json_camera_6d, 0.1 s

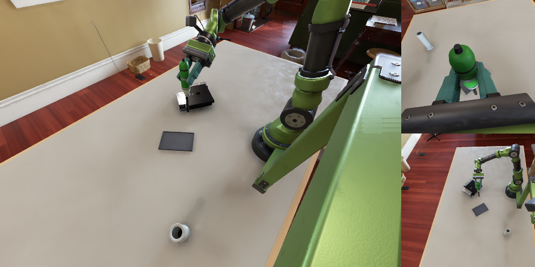R -52 -187 485, -50 87 4, -80 -48 35, 31. Camera 537, 0 -59 -81
{"arm": {"position": [-0.052, -0.187, 0.485], "rotation": [-0.326, -0.141, -0.935, -0.803, -0.480, 0.353], "gripper": 0.031}}

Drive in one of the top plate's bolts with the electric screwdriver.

{"arm": {"position": [-0.051, -0.222, 0.515], "rotation": [-0.391, -0.185, -0.902, -0.701, -0.574, 0.422], "gripper": 0.000}}
